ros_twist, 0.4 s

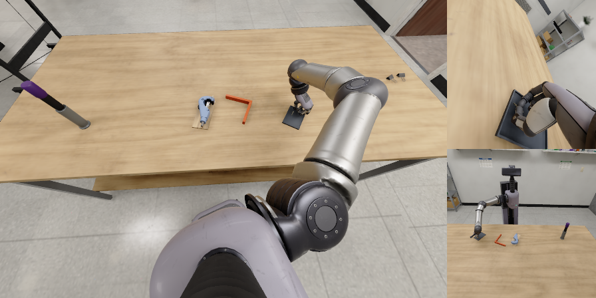R 385 -534 4, 5 2 -100, -93 -37 -5, 0, tips 15 33 90, 16 45 91, 6 38 54, -8 36 48. Base. Head -24 64. Camera 107 -28 560, 40 -18 -90, -41 -91 0

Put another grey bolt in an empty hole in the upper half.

twist: {linear: {x: -0.001, y: -0.001, z: 0.023}, angular: {x: 0.00, y: 0.00, z: 0.00}}
gripper: {position: 0.000}
thumb: {thumb_x: 0.000, thumb_y: 0.000, thumb_z: 0.000}
index: {index_x: 0.000, index_y: 0.002, index_z: 0.000}
middle: {middle_x: 0.000, middle_y: -0.003, middle_z: 0.005}
ring: {ring_x: 0.000, ring_y: -0.001, ring_z: 0.007}
cmd_vel: {linear: {x: 0.000, y: 0.000}, angular: {z: 0.000}}
head: {pan: 0.00, tilt: 0.00}
